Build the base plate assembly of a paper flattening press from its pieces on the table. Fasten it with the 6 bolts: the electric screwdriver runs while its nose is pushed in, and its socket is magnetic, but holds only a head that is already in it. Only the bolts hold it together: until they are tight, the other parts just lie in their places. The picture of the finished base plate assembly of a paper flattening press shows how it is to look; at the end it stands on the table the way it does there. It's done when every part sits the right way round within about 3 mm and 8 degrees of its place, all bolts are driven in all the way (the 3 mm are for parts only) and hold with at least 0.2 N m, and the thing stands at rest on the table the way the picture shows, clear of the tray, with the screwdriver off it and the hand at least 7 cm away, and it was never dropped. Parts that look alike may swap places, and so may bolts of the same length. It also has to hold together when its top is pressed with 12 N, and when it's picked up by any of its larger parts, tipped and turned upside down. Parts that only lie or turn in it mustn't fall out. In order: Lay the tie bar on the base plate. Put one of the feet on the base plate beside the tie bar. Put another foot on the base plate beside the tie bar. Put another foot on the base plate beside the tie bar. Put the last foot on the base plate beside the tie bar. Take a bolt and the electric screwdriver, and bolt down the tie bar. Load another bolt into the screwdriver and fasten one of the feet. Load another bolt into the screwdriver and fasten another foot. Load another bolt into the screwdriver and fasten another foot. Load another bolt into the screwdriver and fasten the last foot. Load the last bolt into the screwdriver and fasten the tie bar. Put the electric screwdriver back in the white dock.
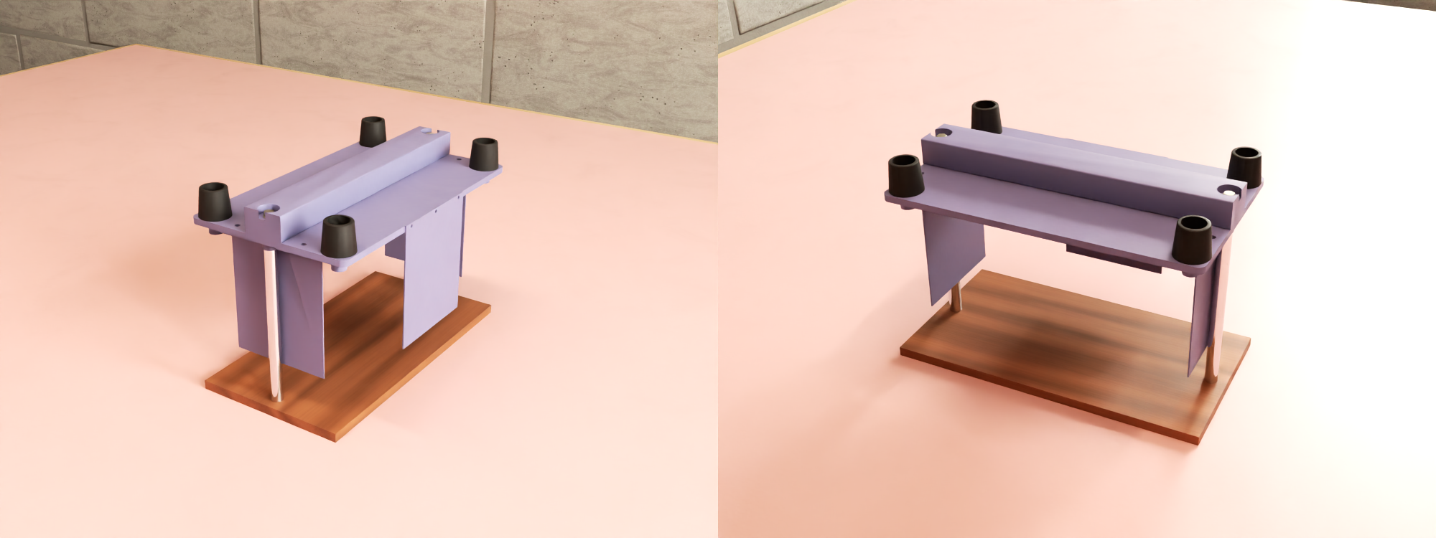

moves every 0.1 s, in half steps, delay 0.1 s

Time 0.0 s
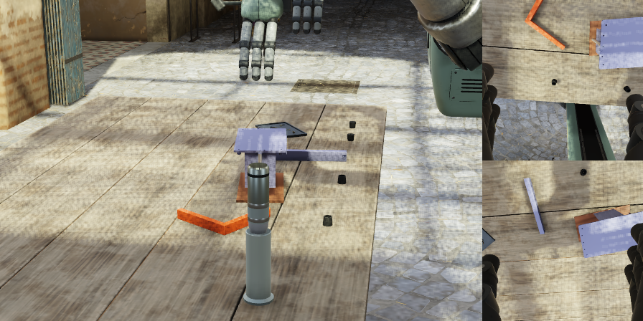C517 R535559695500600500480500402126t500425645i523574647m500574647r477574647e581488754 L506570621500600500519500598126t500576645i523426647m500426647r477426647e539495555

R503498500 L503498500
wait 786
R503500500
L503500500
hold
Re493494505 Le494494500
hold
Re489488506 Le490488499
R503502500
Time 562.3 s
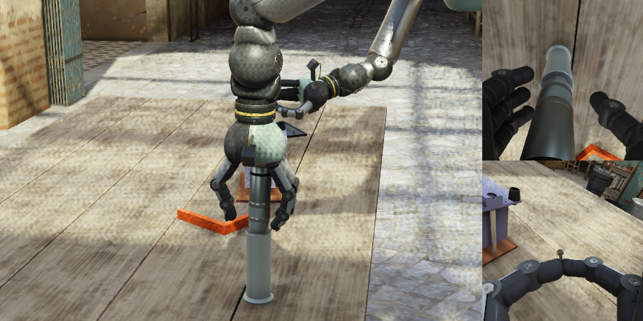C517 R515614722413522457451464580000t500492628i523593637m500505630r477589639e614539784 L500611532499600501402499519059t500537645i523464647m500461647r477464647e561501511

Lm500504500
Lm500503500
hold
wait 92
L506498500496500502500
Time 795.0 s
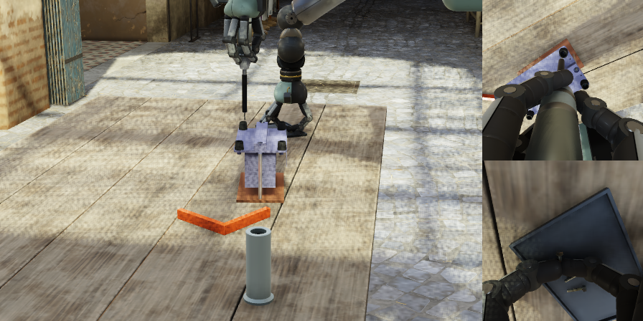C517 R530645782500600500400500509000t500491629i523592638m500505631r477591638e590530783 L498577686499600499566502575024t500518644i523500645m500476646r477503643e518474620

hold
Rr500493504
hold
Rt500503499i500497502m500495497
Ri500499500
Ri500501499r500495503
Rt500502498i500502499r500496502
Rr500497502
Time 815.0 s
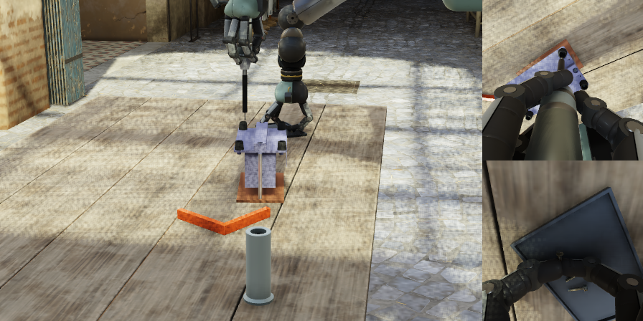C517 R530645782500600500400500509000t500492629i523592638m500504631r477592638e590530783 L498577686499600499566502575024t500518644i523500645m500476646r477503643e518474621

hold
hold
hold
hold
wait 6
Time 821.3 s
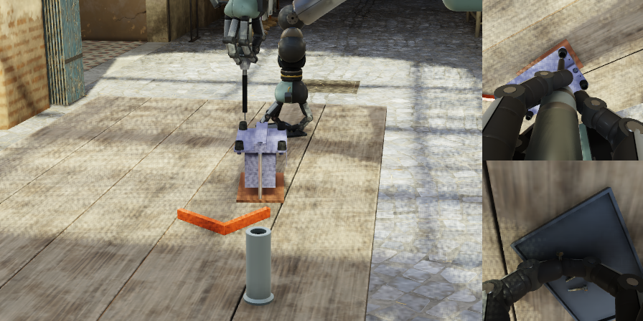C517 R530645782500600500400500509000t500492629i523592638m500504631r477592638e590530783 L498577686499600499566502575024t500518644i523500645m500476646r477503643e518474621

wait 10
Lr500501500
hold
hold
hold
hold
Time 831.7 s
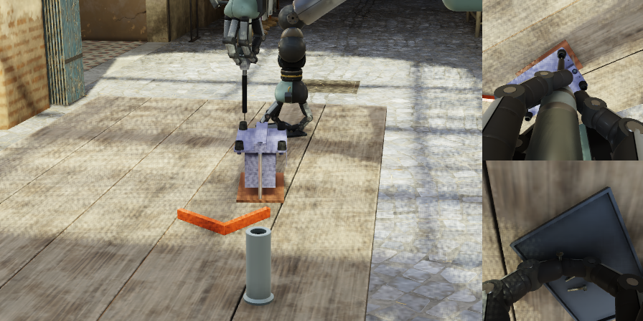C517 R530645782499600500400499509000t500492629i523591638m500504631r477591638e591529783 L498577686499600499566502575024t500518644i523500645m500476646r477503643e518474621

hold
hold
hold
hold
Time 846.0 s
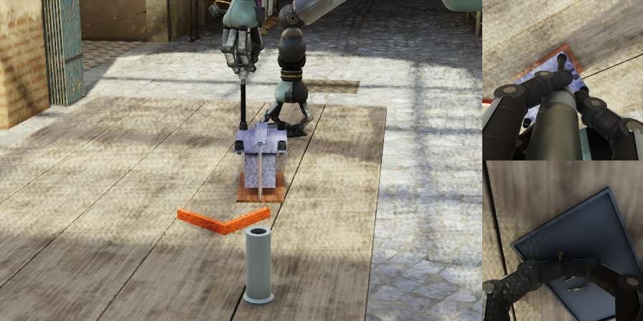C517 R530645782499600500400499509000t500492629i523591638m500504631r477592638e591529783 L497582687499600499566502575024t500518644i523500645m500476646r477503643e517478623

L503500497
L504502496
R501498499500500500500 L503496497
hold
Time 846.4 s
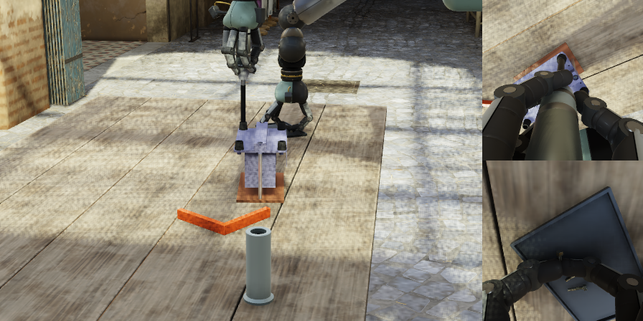C517 R530645783499600500400499509000t500492629i523591638m500504631r477591638e591529783 L497583687498600499566502575024t500518644i523500645m500476646r477503643e517478623

hold
hold
hold
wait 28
L504500496
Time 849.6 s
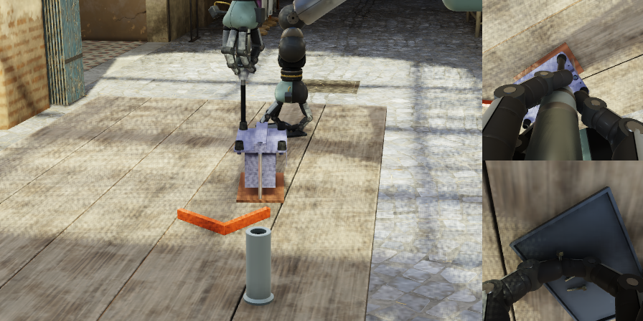C517 R530645783499600500400499509000t500492629i523591638m500504631r477591638e591529783 L497583687499600499566502575024t500518644i523500645m500476646r477503643e517478623

L504506496
L504510496
hold
hold
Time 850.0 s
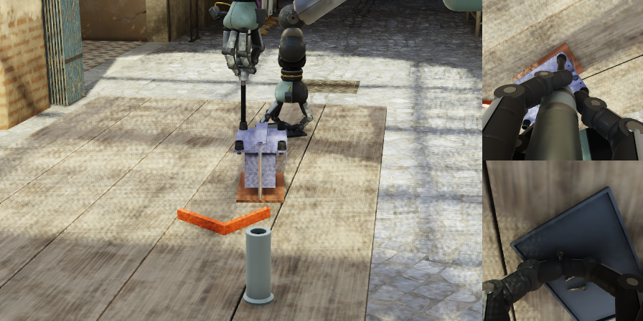C517 R530645783499600500400499509000t500492629i523591638m500504631r477591638e591529783 L498583687498600499565502576024t500518644i523500645m500476646r477503643e517478623

L503506494
L504508496
hold
L503508497
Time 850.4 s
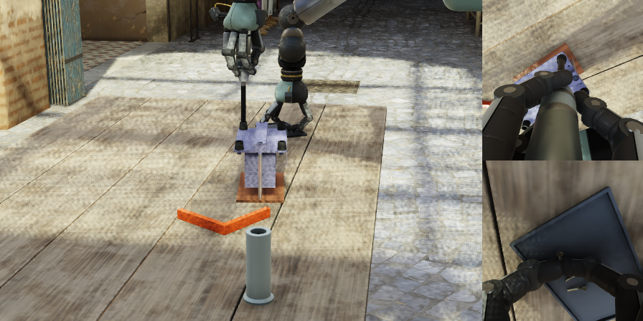C517 R530645783499600500400499509000t500492629i523591638m500504631r477591638e591529783 L498584687498600499566502576024t500518644i523500645m500476646r477503643e517479623

L501508496
L501508493
hold
L503508494
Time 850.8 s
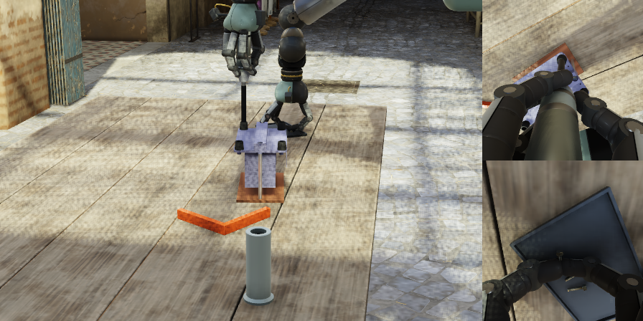C517 R530645783499600500400499509000t500492629i523591638m500504631r477591638e591530783 L498584687499600499566502575024t500518644i523500645m500476646r477503643e517479623

L503508494
L504508496
hold
L503510497
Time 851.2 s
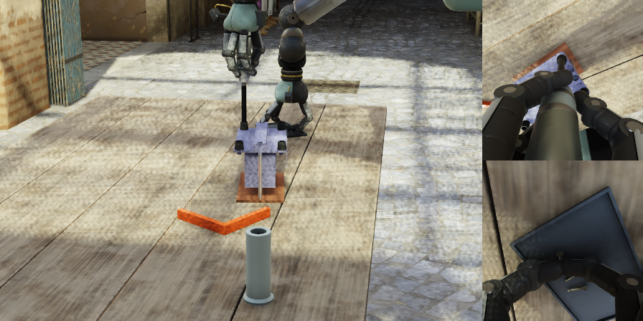C517 R530645783499600500400499509000t500492629i523591638m500504631r477591638e590530783 L498584687499600499565502576024t500518644i523500645m500476646r477503643e517479622

hold
L503508497
Lt500481491i500507496m500518496r500504498
L500508497
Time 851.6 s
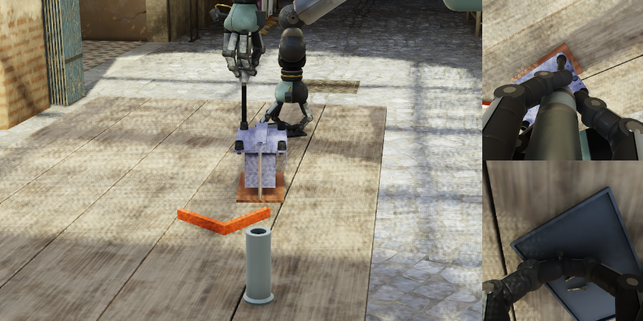C517 R530645783499600500400499509000t500492629i523591638m500504631r477591638e590530783 L498584687498600499565502576024t500517644i523500645m500476646r477503643e517479623

L500510497i500506497r500503498
L500508494i500501499m500519495
L500508492t500481491
hold
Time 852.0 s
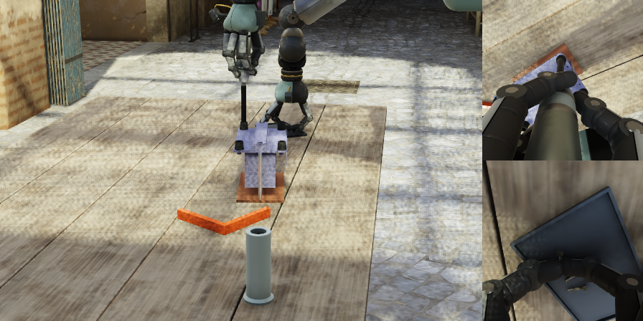C517 R530645783499600500400499509000t500492629i523591638m500504631r477591638e590530783 L498584688499600499566502575024t500517644i523504643m500475647r477504642e517479623

L501510493
L503510491i500500501m500520495r500501500
hold
L503508494
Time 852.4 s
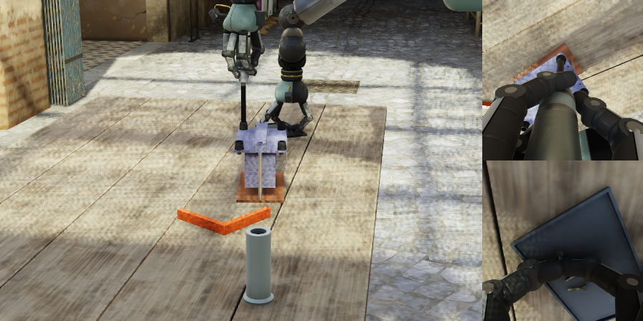C517 R530645783499600500400499509000t500492629i523591638m500504631r477591638e590530783 L498584687499600499566501575024t500517644i523503643m500475647r477504642e517479622

hold
Lr500502499
hold
Li500499500
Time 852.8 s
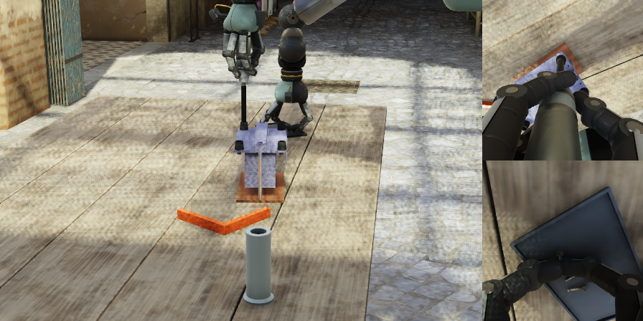C517 R530645783499600500400499509000t500492629i523591638m500504631r477591638e590530783 L498584687499600499566501576024t500517644i523503644m500475647r477504643e517479623

Lm500520494
Lr500501499e497516506
hold
hold
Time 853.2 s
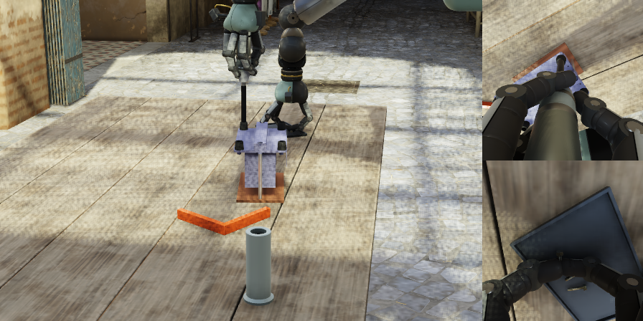C517 R530645783499600500400499509000t500492629i523591638m500504631r477591638e590529783 L498584687499600499566501575024t500517644i523503643m500475647r477504642e516480622

L501510496
hold
Li500499501
Lr500501500
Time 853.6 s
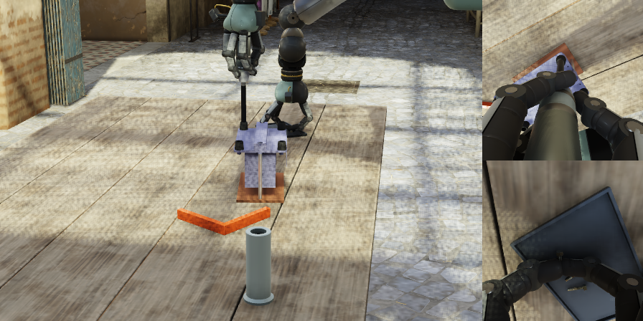C517 R530645783499600500400499509000t500492629i523591638m500504631r477591638e590529783 L498584687499600499566501575024t500517644i523503643m500475647r477504642e517480622

Lm500521494
hold
hold
hold
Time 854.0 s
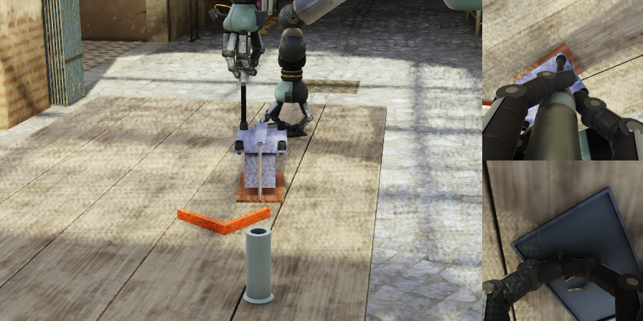C517 R530645783499600500400499509000t500492629i523591638m500504631r477591638e590529783 L498584687499600499566501575024t500517644i523503644m500475647r477504643e517480622

Li500498501
hold
hold
hold
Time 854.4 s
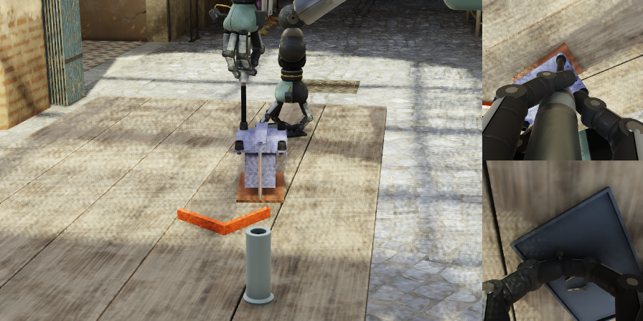C517 R530645783499600500400499509000t500492629i523591638m500504631r477591638e590529783 L498584687499600499566501575024t500517644i523503644m500475647r477504643e517480622

hold
hold
hold
hold
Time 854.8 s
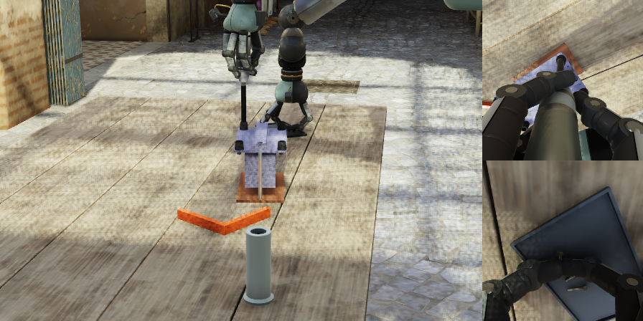C517 R530645783499600500400499509000t500492629i523591638m500504631r477591638e590529783 L498584687499600499566501575024t500517644i523502644m500475647r477504643e517480622

hold
hold
Lm500521493
hold
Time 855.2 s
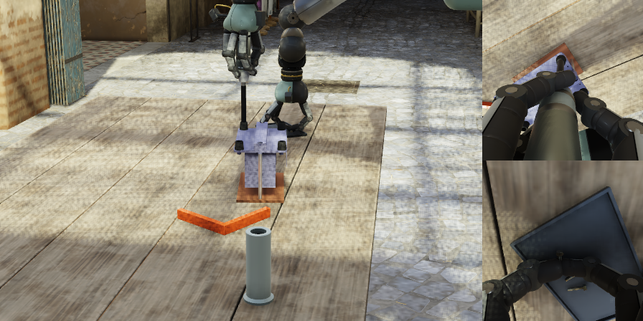C517 R530645783499600500400499509000t500492629i523591638m500504631r477591638e590529783 L498584687499600499566501575024t500517644i523502644m500475647r477504643e517480622

Li500498501
hold
hold
Lr500499500
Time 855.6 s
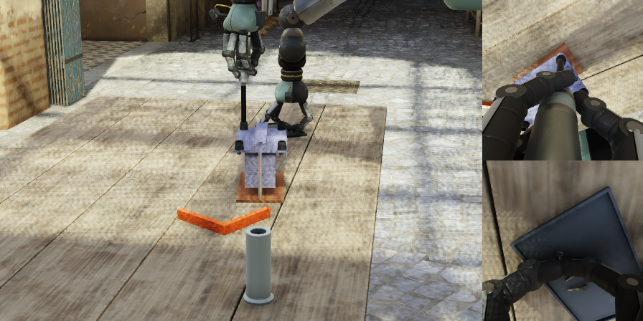C517 R530645783499600500400499509000t500492629i523591638m500504631r477591638e590529783 L498584687499600499566501575024t500517644i523502644m500475647r477504643e517480622

hold
Lm500522493
hold
Li500498501
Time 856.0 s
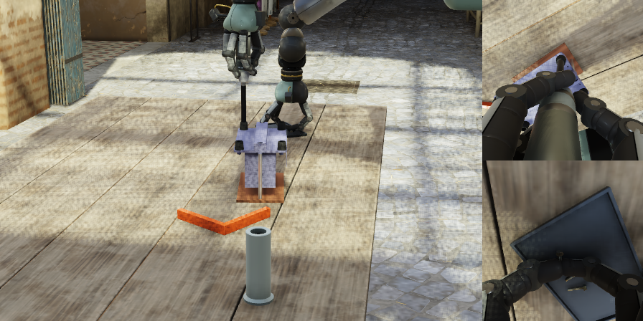C517 R530645783499600500400499509000t500492629i523591638m500504631r477591638e590529783 L498584687499600499566501575024t500517644i523502644m500475647r477504642e517480622

hold
hold
hold
hold
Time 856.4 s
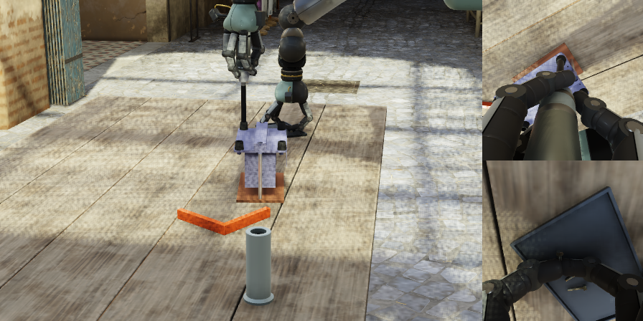C517 R530645783499600500400499509000t500492629i523591638m500504631r477591638e590529783 L498584687499600499566501575024t500517644i523502644m500475647r477504642e517480622

hold
hold
hold
hold
